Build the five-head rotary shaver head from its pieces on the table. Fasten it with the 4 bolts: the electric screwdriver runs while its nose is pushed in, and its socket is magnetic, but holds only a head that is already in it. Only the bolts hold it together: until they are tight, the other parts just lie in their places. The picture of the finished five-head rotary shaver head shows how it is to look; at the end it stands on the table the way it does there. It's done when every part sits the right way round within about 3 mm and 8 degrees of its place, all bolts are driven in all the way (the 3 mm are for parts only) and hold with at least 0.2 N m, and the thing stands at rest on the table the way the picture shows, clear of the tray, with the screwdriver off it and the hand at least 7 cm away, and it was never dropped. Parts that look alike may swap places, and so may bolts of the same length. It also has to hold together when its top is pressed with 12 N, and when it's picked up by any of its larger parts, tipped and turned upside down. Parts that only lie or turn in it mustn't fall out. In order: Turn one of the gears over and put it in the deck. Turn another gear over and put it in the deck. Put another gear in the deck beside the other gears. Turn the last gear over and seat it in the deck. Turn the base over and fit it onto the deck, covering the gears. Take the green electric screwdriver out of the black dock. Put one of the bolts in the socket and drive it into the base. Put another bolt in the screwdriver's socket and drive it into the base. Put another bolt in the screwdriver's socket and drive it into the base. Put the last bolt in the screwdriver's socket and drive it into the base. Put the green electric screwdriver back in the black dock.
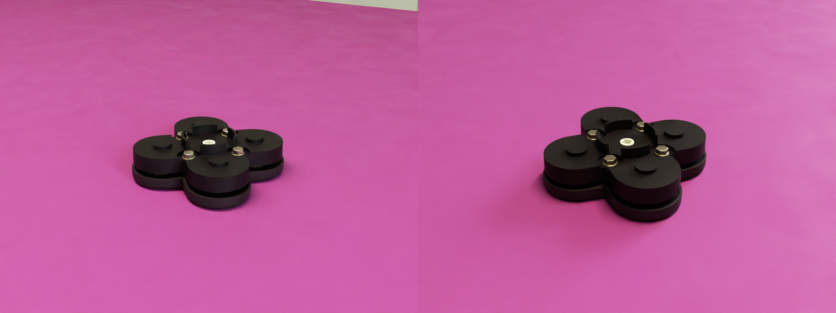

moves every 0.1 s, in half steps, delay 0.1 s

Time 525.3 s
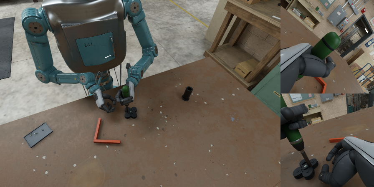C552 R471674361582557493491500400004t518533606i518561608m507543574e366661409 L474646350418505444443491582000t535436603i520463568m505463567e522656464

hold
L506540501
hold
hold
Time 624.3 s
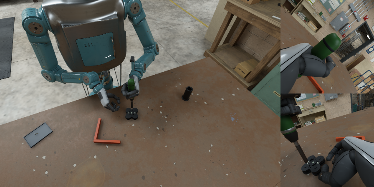C552 R478673363582557496496500400005t518533606i518562608m506543574e372662413 L481637353421500439439489578000t535436603i520462568m505462566e524655468

hold
hold
hold
hold
hold
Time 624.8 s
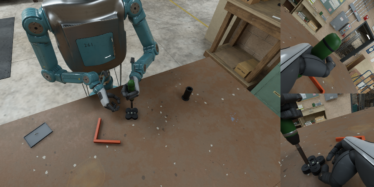C552 R478673363582557496496500400005t518533606i518562608m506543574e372662413 L481638353421500439439489578000t535436603i520462568m506462566e524656468

hold
hold
hold
hold
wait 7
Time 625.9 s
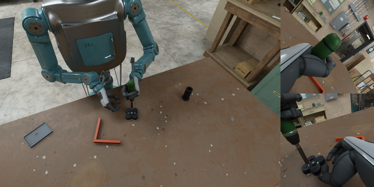C552 R478673363582557496496500400005t518533606i518562608m506543574e372662413 L481638353421500439439489578000t535436603i520462568m506462566e524656468

Lm500491492
hold
hold
hold
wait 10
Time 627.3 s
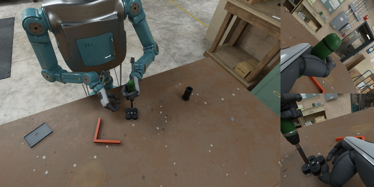C552 R478673363582557496496500400005t518533606i518562608m506543574e372662413 L481638353421500439439489578000t535436603i520462568m505462566e524656468

hold
hold
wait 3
Lm500491491
hold
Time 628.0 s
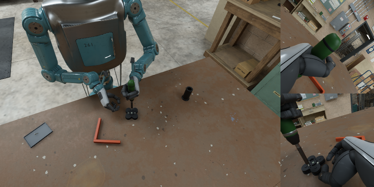C552 R478673363582557496496500400005t518533606i518562608m506543574e372662413 L481638353421500439439489578000t535436603i520462568m505462566e524656468

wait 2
Lm501490492
hold
L499502498
L499506498
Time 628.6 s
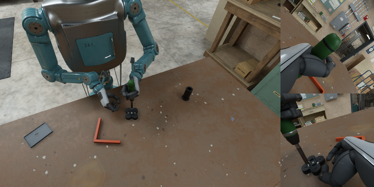C552 R478673363582557496496500400005t518533606i518562608m506543574e372662413 L481638353421500439439489578000t535436603i520462567m506462565e524656468

L499508498
L499508498
L500506500
L500504500
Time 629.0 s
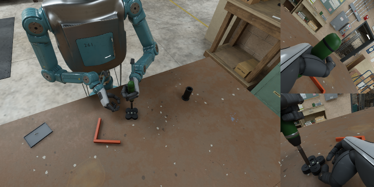C552 R478673363582557496496500400005t518533606i518562608m506543574e372662413 L481640352421500439439489578000t535436603i520462567m506462565e523656468

L500504500
L498504501
hold
Lm500490492
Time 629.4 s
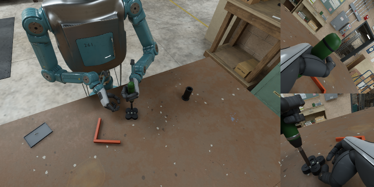C552 R478673363582557496496500400005t518533606i518562608m506543574e372662413 L480641352421500439439489578000t535436603i520462567m506462566e523656468

hold
hold
Le478512503
Lm500490493
hold
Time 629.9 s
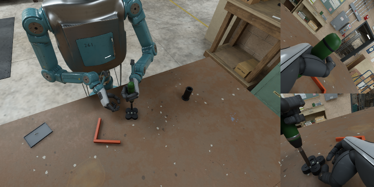C552 R478673363582557496496500400005t518533606i518562608m506543574e372663413 L480641352421500439439488578000t535436603i520462567m505462566e521657469

hold
hold
hold
Lm501491492
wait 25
L500502500
L500506500m500491492
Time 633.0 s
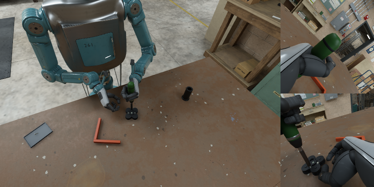C552 R478673363582557496496500400005t518533606i518562608m506543574e372663413 L480641352421500439439489578000t535436603i520462567m506462566e520657469

L500512500
L500512500
L500514500
L500520500
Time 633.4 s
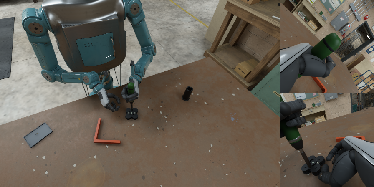C552 R478673363582557496496500400005t518533606i518562608m506543574e372663413 L480643352421500439439489579000t535436603i520462567m505462566e520658469

L502522499
R500500500 L502522499
L503528500
L501532502
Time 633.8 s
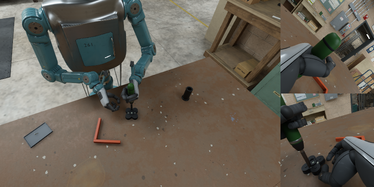C552 R477673363582557496496500400005t518533606i518562608m506543574e372663413 L480644352421501439439490579000t535436603i520462567m506462566e520657469

L501536502
L502536499
L504538499
hold
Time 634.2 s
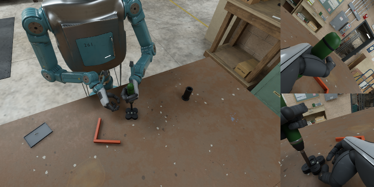C552 R477673363582557496496500400005t518533606i518562608m506543574e372663413 L480644352421502439439491578000t535436603i520462567m506462566e520658469

L503538500
hold
hold
Li500492491
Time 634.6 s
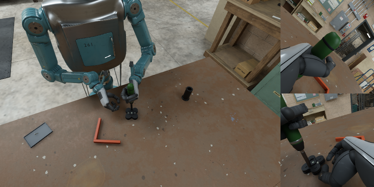C552 R477673363582557496496500400005t518533606i518562608m506543574e372663413 L480645352421503439438491578000t535436603i520462567m506462566e520658469

L503538500
hold
hold
L504538499
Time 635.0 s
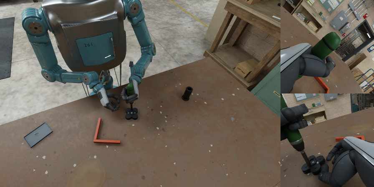C552 R477673363582557496496500400005t518533606i518562608m506543574e372663413 L480645352421503438438491578000t535436602i520462567m506462566e520658469

Lm499490492
L503540500
hold
hold
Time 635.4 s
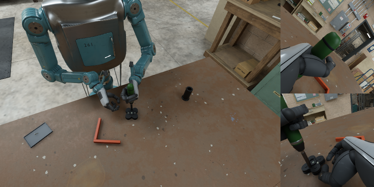C552 R477673363582557496496500400005t518533606i518562608m506543574e372663413 L480645352421503438438491578000t535436602i520462567m505462566e520658469

hold
hold
hold
hold
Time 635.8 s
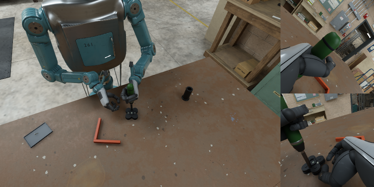C552 R477673363582557496496500400005t518533606i518562608m506543574e372663413 L480645352421503438438491578000t535436602i520462567m505462566e519658469

hold
L506538501
L506540501
hold
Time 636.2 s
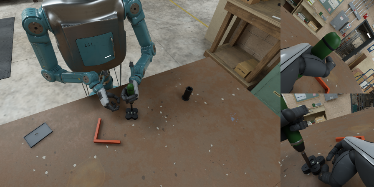C552 R477673363582557496496500400005t518533606i518562608m506543574e372663413 L480645352421503438438491578000t535436602i520462567m505462566e520658469

Lm500491491
hold
hold
hold
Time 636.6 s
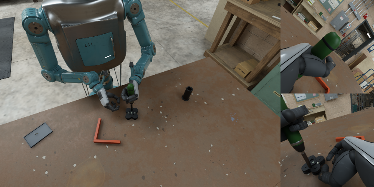C552 R477673363582557496496500400005t518533606i518562608m506543574e372663413 L480646352421503438438491578000t535436602i520462567m506462566e520658469

hold
hold
L503540500m499491491
L503540500
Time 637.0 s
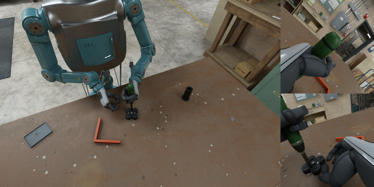C552 R477673363582557496496500400005t518533606i518562608m506543574e372663413 L480646352421503438438491578000t535436602i520462567m506462566e519658470

hold
hold
hold
Le428524519
hold
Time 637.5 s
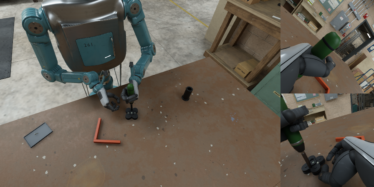C552 R477673363582557496496500400005t518533606i518562608m506543574e372663413 L480646352421504438438491578000t535436602i520462567m505462566e520658469

hold
hold
hold
hold
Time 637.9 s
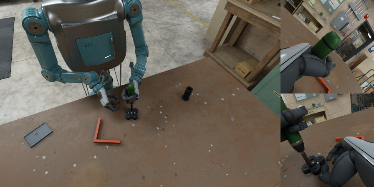C552 R477673363582557496496500400005t518533606i518562608m506543574e372662413 L481646352422503438438491578000t535436602i520462567m505462566e508661471

L500538500
Lm500490492
hold
hold
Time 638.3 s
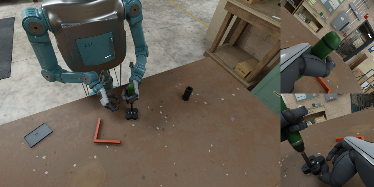C552 R477673363582557496496500400005t518533606i518562608m506543574e372663413 L481646352422503438438491578000t535436602i520462567m505462566e508661471

hold
hold
hold
hold
hold
hold
hold
hold
hold
hold
Li500492490
hold
hold
hold
hold
Li501492491
hold
hold
hold
hold
hold
hold
hold
hold
hold
Li500492491m499490492
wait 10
Lm500491491
hold
hold
hold
hold
Lm499490492
hold
hold
hold
hold
hold
hold
hold
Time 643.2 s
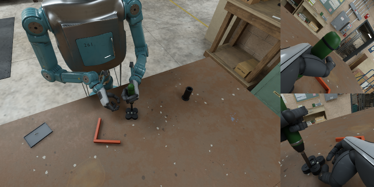C552 R477673363582557496496500400005t518533606i518562608m506543574e372663413 L481646352422503438438491578000t535436602i520462567m506462566e508661471

hold
Lm500490492
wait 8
Li501492491
R483492497500498503500 L507528500499504513500
R456476497498496504500e452490477 L520514501499504523500
R448474492495488511500 L532508500499502533500
R459486487493478517500 L540508501496502537500
R473498482489474522500 L546510502496502539500
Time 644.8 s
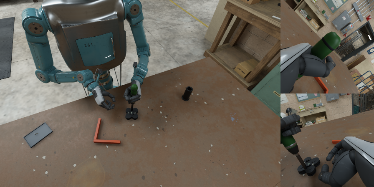C552 R470669363580560499500498400005t518533606i518562608m506543574e364661409 L484644352421495438440484578000t535436602i520462567m505462566e512661471

R477504482489472522500 L547514501498500538500
R476504483488470521500 L543516502498500536500
R476506483487468519500 L534516503499500530500
R477508482488468518500 L524514503499500520500
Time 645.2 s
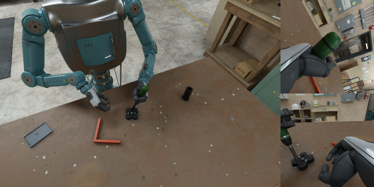C552 R464669360569572508521491403005t518533606i518562608m506543574e355654394 L494643352425475439446471579000t535436602i520462567m505462566e524656472

R477508482487468516500 L507508503
R477508484487468516500 L498502501499502506500
R477508484485470518500 L496494501
R478506483484470516500i500499500 L500492500
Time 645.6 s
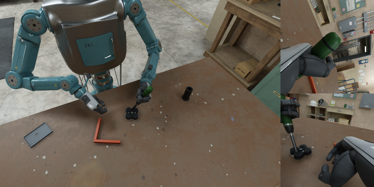C552 R458671357556581515545486412005t518533606i518562608m506543574e348644382 L497642353428469439448466578000t535436602i520462567m505462566e529653472

R477506484486468515500 L503490500
R476506487486468515500 L509488499
R476506487486468515500 L513484501i501492491
R478506489486468515500 L510486500
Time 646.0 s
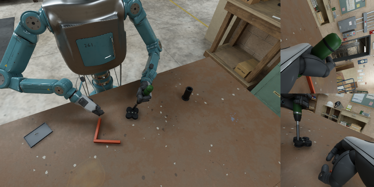C552 R452673354542589517565483426005t518533606i518561608m506543574e343634373 L498640353428468439449465579000t535436602i520462567m505462566e530653472

R478506489485468513500
R478506489483468514500t500501500 L500498500m501491492
R479506491484468516500
R479506491486468515500e500460476
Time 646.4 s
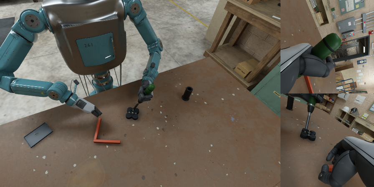C552 R447674352529595514583483446004t518533606i518561608m506543574e341626367 L499638353428467439449466579000t535436602i520462567m505462566e531652472

R477504492486468515500 Le488506501
R477504492486468515500t500501499i500499499
R477506492486468515500t500503498i500496498m500500498
R477504492486468515500t500504498i501495498m500500497
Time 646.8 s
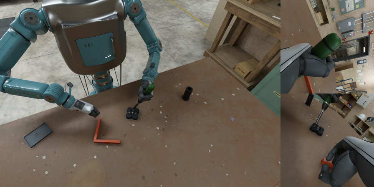C552 R442675350515598509594489469003t518534606i518561607m506543574e341618363 L499638353428467439449466579000t535436602i520462567m505462565e530652472

R478504493486468515500m500500497
R478502493487466516500t500498502i500502502m500500502
R479502495487466516500i499503502m500500502
R479502495489468515500m500500502 Li502492491
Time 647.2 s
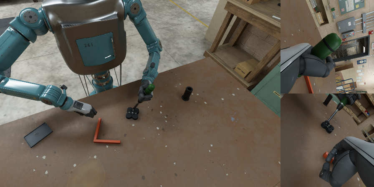C552 R436676348502600501600498493000t518537605i519557606m506543572e342614360 L499638353428467439449466579000t535436602i520462567m505462565e530653472

R478502496490468517500m500500501
R478500493490466517500
R478502493490466517500
R477504494492466516500
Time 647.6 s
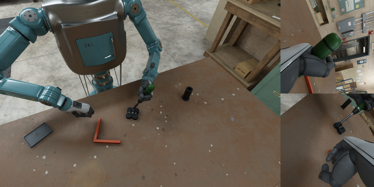C552 R432676347493599493599508514002t518534607i518560608m506543574e344612358 L499638353428467439449466579000t535436602i520462567m505462565e530652472

R478502496492466516500
R478500496493468517500
R477500494494468516500
R477500494495466518500 Lm501490493
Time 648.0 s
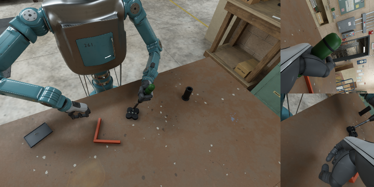C552 R426677345483597482589523540003t518534607i518560608m506543574e346611356 L499638353428467439449466579000t535436602i520462567m505462565e530652472

R477500494495466518500t500501500
R476500497497466517500
R475500496497466517500
R474498494498466518500 Li501492492
